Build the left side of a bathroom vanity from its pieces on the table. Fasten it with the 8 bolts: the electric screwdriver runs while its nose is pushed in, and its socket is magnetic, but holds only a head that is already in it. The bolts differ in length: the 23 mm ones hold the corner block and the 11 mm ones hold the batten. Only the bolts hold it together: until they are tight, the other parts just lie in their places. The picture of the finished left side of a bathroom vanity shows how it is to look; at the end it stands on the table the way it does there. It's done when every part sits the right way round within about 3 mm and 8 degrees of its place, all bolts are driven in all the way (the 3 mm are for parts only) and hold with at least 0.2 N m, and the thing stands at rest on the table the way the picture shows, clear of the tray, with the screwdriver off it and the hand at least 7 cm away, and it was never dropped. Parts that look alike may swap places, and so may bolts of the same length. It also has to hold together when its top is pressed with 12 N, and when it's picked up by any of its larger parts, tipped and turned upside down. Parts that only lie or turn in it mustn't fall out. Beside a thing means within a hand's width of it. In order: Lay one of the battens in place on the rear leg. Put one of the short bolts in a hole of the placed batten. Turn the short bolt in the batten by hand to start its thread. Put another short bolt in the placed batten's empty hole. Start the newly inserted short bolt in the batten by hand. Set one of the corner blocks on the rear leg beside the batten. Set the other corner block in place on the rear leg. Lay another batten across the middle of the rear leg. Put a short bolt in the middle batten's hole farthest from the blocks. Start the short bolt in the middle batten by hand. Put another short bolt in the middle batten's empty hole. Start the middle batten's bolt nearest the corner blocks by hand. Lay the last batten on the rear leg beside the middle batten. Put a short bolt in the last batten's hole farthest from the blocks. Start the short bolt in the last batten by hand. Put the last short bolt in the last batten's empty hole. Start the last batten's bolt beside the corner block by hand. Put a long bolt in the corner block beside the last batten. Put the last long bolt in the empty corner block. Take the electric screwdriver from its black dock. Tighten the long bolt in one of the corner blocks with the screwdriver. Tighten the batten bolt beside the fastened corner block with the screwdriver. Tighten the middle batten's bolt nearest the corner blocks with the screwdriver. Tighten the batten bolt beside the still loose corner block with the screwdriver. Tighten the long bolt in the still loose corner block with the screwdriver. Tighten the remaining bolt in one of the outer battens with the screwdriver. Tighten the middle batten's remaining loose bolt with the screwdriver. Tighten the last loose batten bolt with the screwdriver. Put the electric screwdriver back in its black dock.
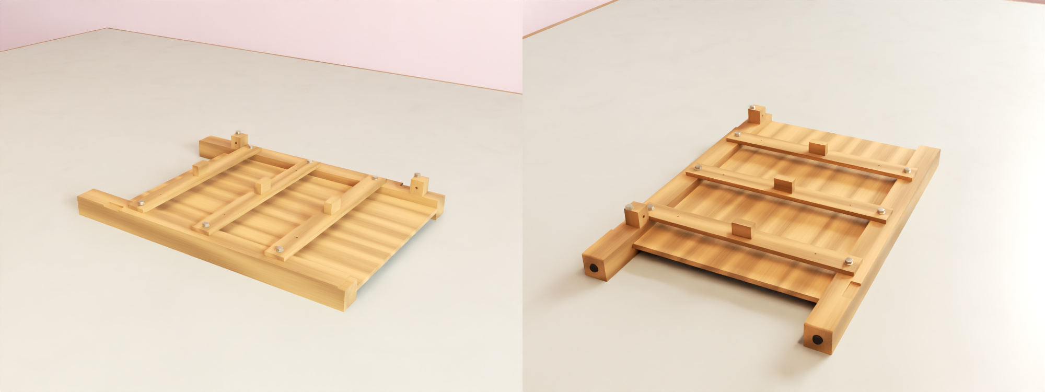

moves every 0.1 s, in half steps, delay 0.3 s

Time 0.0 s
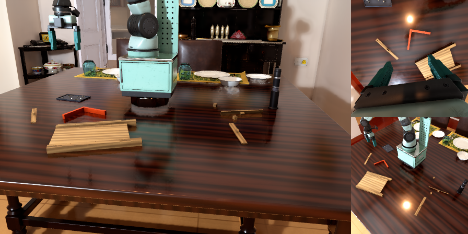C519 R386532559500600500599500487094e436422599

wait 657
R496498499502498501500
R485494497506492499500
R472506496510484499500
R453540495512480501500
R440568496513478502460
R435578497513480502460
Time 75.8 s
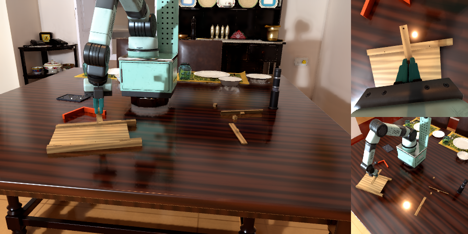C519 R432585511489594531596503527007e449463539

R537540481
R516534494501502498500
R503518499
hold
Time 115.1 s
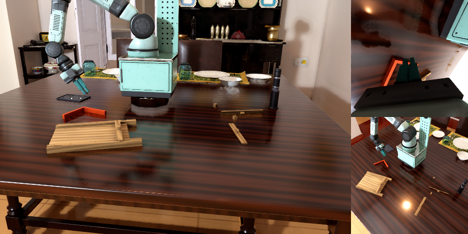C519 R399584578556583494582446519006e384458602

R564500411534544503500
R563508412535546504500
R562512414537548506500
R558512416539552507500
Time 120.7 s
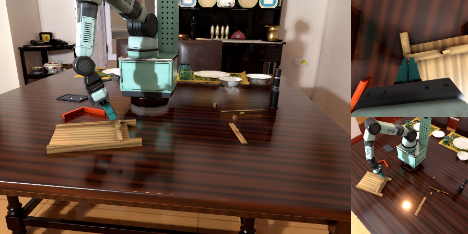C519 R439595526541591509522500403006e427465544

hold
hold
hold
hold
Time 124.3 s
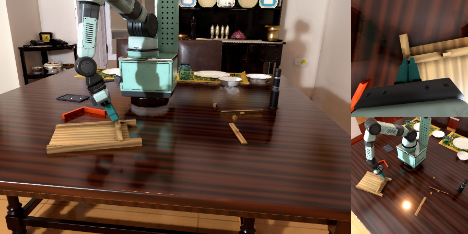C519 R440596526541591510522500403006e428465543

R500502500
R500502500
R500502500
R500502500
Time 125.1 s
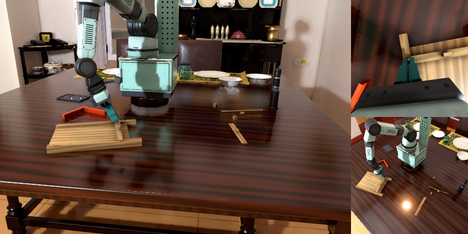C519 R440597526541591510522500403006e427466543

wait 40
R502500501
R502498501501500503500
R502498501
hold
hold
hold
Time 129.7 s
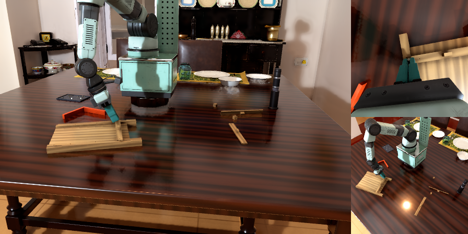C519 R440597526540591510522501403006e428465542

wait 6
R500500500500500500514
R500500500500500500505
hold
hold
hold
hold
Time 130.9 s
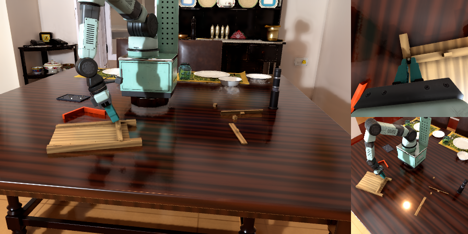C519 R440597526540591510522501403015e428465542

hold
hold
hold
hold
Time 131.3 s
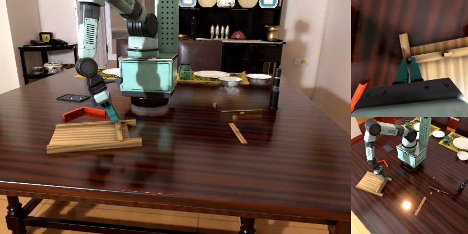C519 R440597526540591510522501403011e428465542

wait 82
R500498500499500502500
R496486499498500506500
R493474500497500512509
R496472502494500523500
R502478501492500530500
R509486501491500535500
R511496502491500535500
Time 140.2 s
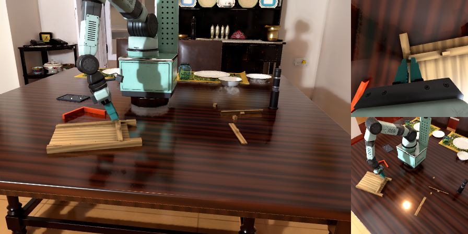C519 R439593526534594508522500402020e433459544

R509510501493500532500
R507522500497494527500
R504518501497462515500
R503506499498426506500
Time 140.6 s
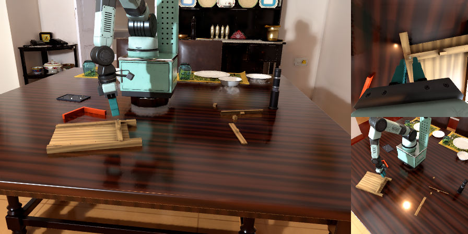C519 R441591527510600501522499402020e447454544

R500500500499408502500
R500500500500404500500
R500500500501404498500
R498500499500406500500
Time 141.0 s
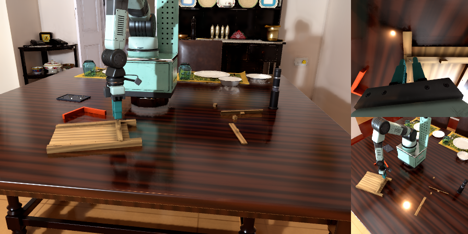C519 R442594527499600500556500417020e450456543

R500500500500408500500
R500500500500408500500
R501500498500408500500
R500500500500408500500
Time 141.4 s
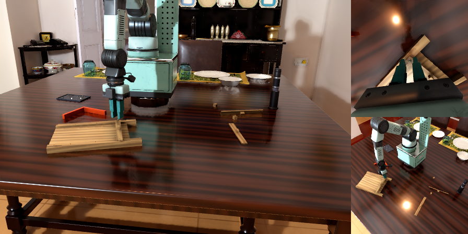C519 R442594527500600500596500474020e446456544

R500500500500406500500
R500500500500406500500
R500500500500406500500
R500500500500406500500
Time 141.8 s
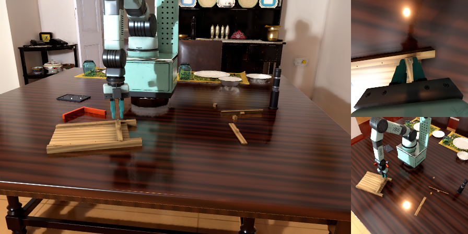C519 R442594527500600500591500542020e444456544

R500500500500406500500
R500500500500408500500
R500500500500406500500
R500500500500406500500
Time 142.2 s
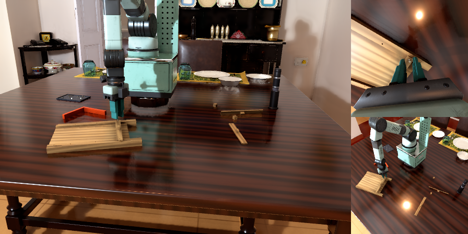C519 R442594526500600500541500591020e441456545

R500500500500406500500
R500500500500406500500
R500500500500406500500
R500500500500408500500
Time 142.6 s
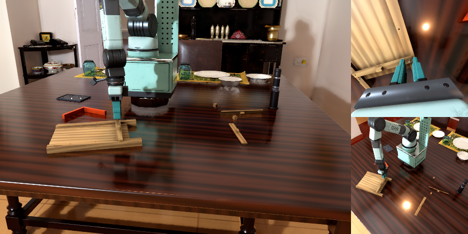C519 R442594526500600500473500596020e437456546

R500500500500406500500
R500500500500410500500
R500500500500436500500
hold
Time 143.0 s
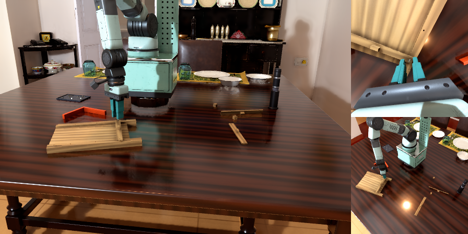C519 R442594526500600500417500556020e430457547

hold
hold
Re491502503
hold
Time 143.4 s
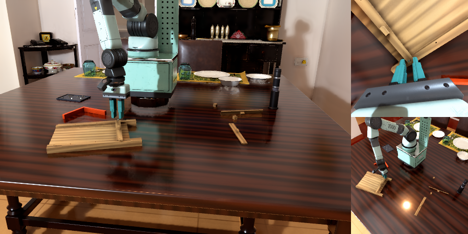C519 R442594526500600500402500522020e427458548

hold
hold
hold
hold
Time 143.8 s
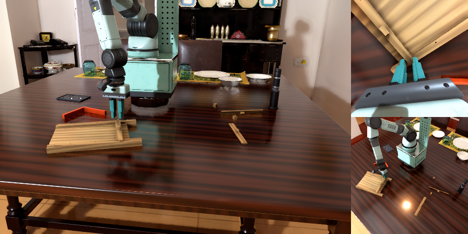C519 R442594526500600500403500523020e425458548

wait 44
R498506499499502497500
R497510501499506497500
R497512501501508498500
R499510502500506500500
R497506501500506500500
R500504500501504498486
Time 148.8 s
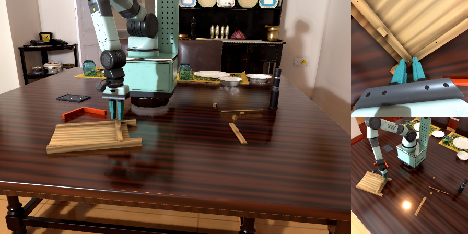C519 R442596526501600500403501526020e425460548

hold
R499502502
hold
hold
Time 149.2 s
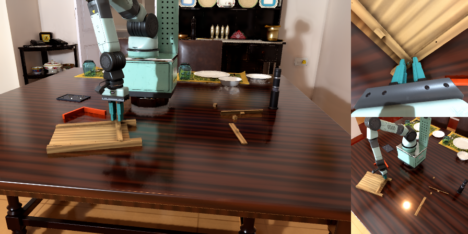C519 R442597526502600500404502529007e424461547

R500500500500500500497
R500500500500500500505
hold
hold
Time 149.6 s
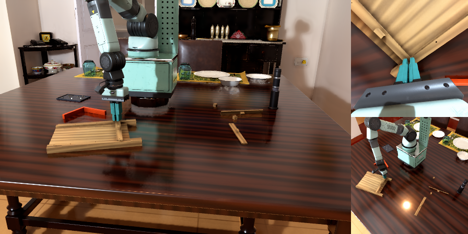C519 R441597527502600500404502529006e424461547

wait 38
R500502500
R500502500499500502500
R499502502498500503500
R499502502499476504500
R499502502501438503500
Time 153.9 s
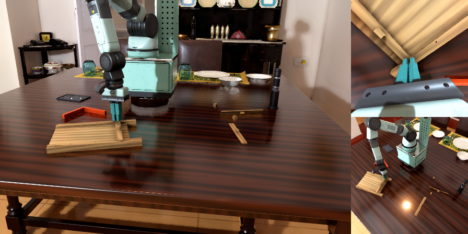C519 R441597527502600500404502529006e425461547

R499502502501412503500
R499502502500402500500
R502500501500450500500
R502502501500532500500
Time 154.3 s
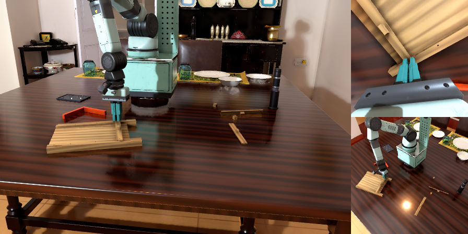C519 R441597527500600499400500500006e425461547

R500502500500580500500
R500502500501594498500
R499500502501598498500
R499500502500596500500
